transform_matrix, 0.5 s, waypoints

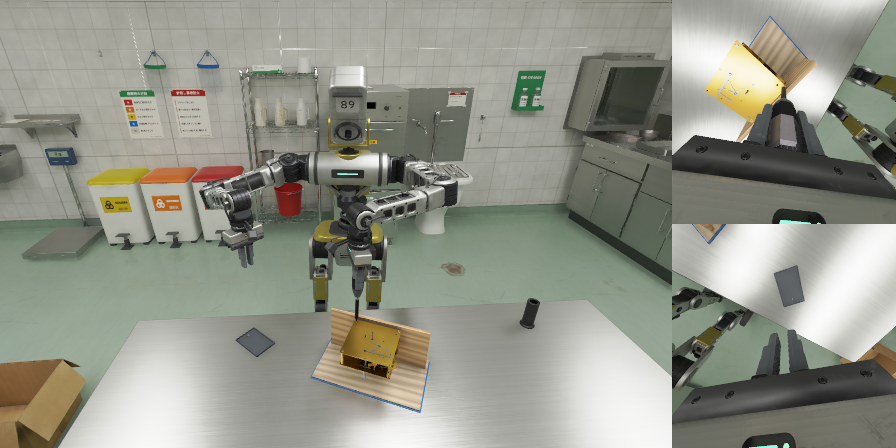R 430 -298 1053, -1 0 -100, 77 -64 0, 12. L 496 47 1044, 0 -2 -100, -97 -23 1, 33. Base. Camera 1348 49 1650, -89 -7 -44, -7 100 0
right matrix: 0.641 0.767 -0.005 0.430 0.767 -0.641 -0.002 -0.298 -0.005 -0.002 -1.000 1.053; gripper: 0.012
left matrix: 0.231 -0.973 -0.004 0.496 -0.973 -0.231 -0.017 0.047 0.015 0.008 -1.000 1.044; gripper: 0.033
base: 0.000 0.000 0.000

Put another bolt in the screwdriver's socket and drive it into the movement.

right matrix: 0.641 0.767 -0.006 0.430 0.767 -0.641 -0.002 -0.298 -0.005 -0.003 -1.000 1.053
left matrix: 0.232 -0.973 -0.003 0.495 -0.973 -0.232 -0.015 0.048 0.014 0.006 -1.000 1.048; gripper: 0.023
